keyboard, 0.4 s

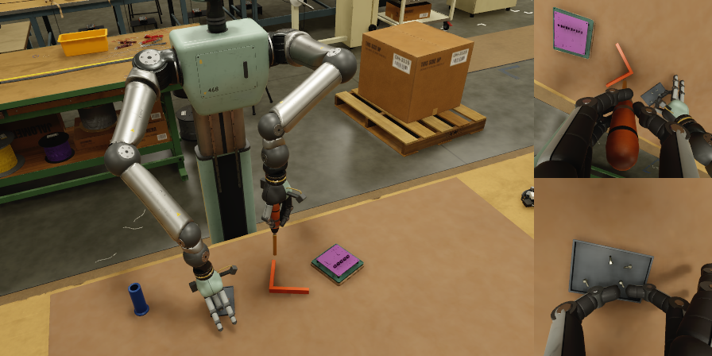R -214 1171 922, 17 99 0, 38 -6 -92, 6, tips 0 -13 129, 23 103 129, 0 11 130, -23 103 129. L -14 900 1013, -2 100 -3, -62 -3 -79, 22, tips 0 22 145, 23 4 141, 0 -18 146, -23 -11 147. Base. Camera 1190, -3 59 81, 100 5 0

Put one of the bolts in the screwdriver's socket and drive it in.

R> f9 s1 L> x15
